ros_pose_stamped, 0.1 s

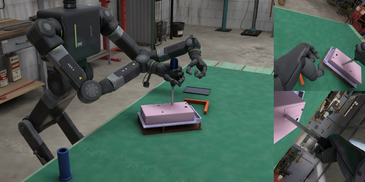R 563 25 216, 71 -70 -10, 69 72 -9, 0, tips 17 44 123, 24 51 125, 6 49 124, -10 38 75, -23 36 72. L 544 256 171, -18 -81 -56, -97 7 22, 8, tips 17 -30 107, 18 -63 108, 7 -44 74, -10 -40 66, -21 -39 59. Base. Camera 1081 -1256 719, -46 81 -37, 87 49 -1
right_pose: {position: {x: 0.5632, y: 0.0247, z: 0.2158}, orientation: {x: 0.248, y: 0.698, z: -0.282, w: 0.609}}
right_gripper: {position: 0.0000}
right_thumb: {thumb_x: 0.0165, thumb_y: 0.0437, thumb_z: 0.1226}
right_index: {index_x: 0.0242, index_y: 0.0513, index_z: 0.1253}
right_middle: {middle_x: 0.0061, middle_y: 0.0495, middle_z: 0.1241}
right_ring: {ring_x: -0.0100, ring_y: 0.0376, ring_z: 0.0747}
right_little: {little_x: -0.0230, little_y: 0.0364, little_z: 0.0723}
left_pose: {position: {x: 0.5438, y: 0.2558, z: 0.1714}, orientation: {x: 0.638, y: -0.611, z: 0.241, w: 0.401}}
left_gripper: {position: 0.0078}
left_thumb: {thumb_x: 0.0171, thumb_y: -0.0305, thumb_z: 0.1069}
left_index: {index_x: 0.0179, index_y: -0.0628, index_z: 0.1078}
left_middle: {middle_x: 0.0065, middle_y: -0.0437, middle_z: 0.0745}
left_ring: {ring_x: -0.0100, ring_y: -0.0399, ring_z: 0.0657}
left_little: {little_x: -0.0214, little_y: -0.0391, little_z: 0.0594}
base: {forward: 0.0000, left: 0.0000, turn_left: 0.000}

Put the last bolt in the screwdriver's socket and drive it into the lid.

right_pose: {position: {x: 0.5599, y: 0.0238, z: 0.2130}, orientation: {x: 0.250, y: 0.697, z: -0.287, w: 0.608}}
right_thumb: {thumb_x: 0.0181, thumb_y: 0.0502, thumb_z: 0.1207}
right_index: {index_x: 0.0224, index_y: 0.0457, index_z: 0.1230}
right_middle: {middle_x: 0.0058, middle_y: 0.0470, middle_z: 0.1229}
right_ring: {ring_x: -0.0102, ring_y: 0.0404, ring_z: 0.0649}
right_little: {little_x: -0.0211, little_y: 0.0388, little_z: 0.0591}
left_pose: {position: {x: 0.5428, y: 0.2568, z: 0.1716}, orientation: {x: 0.638, y: -0.611, z: 0.242, w: 0.401}}
left_gripper: {position: 0.0080}
left_thumb: {thumb_x: 0.0172, thumb_y: -0.0302, thumb_z: 0.1069}
left_index: {index_x: 0.0176, index_y: -0.0628, index_z: 0.1078}
left_middle: {middle_x: 0.0065, middle_y: -0.0437, middle_z: 0.0738}
left_ring: {ring_x: -0.0100, ring_y: -0.0398, ring_z: 0.0657}
left_little: {little_x: -0.0211, little_y: -0.0394, little_z: 0.0593}
